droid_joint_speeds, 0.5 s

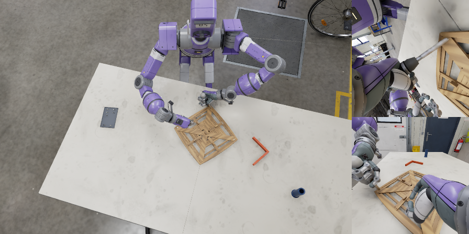R joints 72 34 -36 92 89 -80 -10, 487 -70 82, -43 31 -85, 57 82 1, 0, tips 18 36 106, 18 58 108, 7 43 74, -10 40 66. L joints 141 44 -142 126 -142 -17 121, 409 -8 128, 58 -75 -31, 81 51 30, 0, tips 35 -64 103, 20 -37 68, 6 -36 68, -9 -33 61. Torso joints 356. Base. Camera 1170 -88 1689, -40 -4 -92, -1 100 -3

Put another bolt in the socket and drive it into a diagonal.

[-0.48, 0.47, 0.29, 0.56, -0.25, 0.44, 0.59, 1.00, 0.000, 0.000, 0.000, 0.000, 0.000, 0.000, 0.000, 0.000, 0.000, 0.000, 0.000, 0.000, 0.15, -0.06, -0.03, 0.06, 0.05, 0.06, 0.06, 1.00, 0.000, 0.000, 0.000, 0.000, 0.000, 0.000, -0.002, -0.001, 0.001, -0.001, -0.001, 0.002, 0.000, 0.000, 0.000, 0.000]
